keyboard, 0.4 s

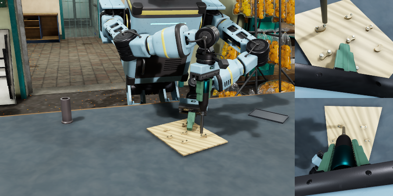R 197 343 1020, 0 100 0, -72 0 -70, 35. L 165 491 1087, -22 56 -80, -96 0 27, 0. Base. Camera 513, 0 32 95, 100 0 0

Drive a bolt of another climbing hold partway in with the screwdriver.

R> d1 f4 w2 x10
